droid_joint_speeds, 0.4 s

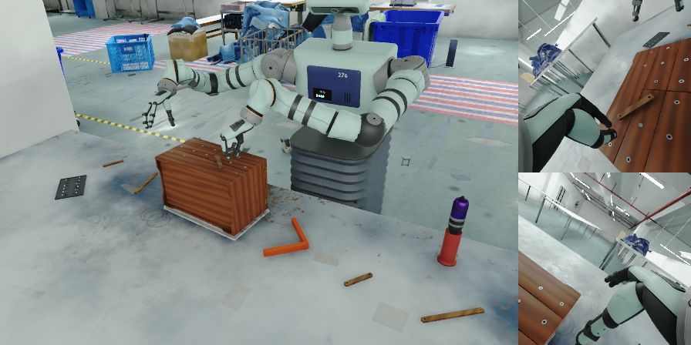R joints 8 69 21 113 89 -72 45, 498 -428 273, 31 23 -92, 95 -8 30, 81, tips 13 -10 103, 18 89 104, 3 90 105. L joints 83 14 -50 84 75 -96 74, 523 -134 240, -3 -8 -100, -85 53 -2, 0, tips 13 -30 104, 13 -48 105, 5 -37 60. Torso joints 229. Base. Camera 1340 475 750, -74 -47 -49, -52 85 -4

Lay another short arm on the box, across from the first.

[0.00, 0.00, 0.00, 0.00, 0.00, 0.00, -0.01, 0.00, 0.000, 0.000, 0.000, 0.000, 0.000, 0.000, 0.000, 0.000, 0.000, -0.30, 0.47, -0.03, 0.55, -0.08, -0.36, 0.80, 0.97, 0.000, 0.000, 0.000, 0.000, 0.000, 0.000, 0.000, 0.000, 0.003, 0.000, 0.000, 0.000, 0.000]
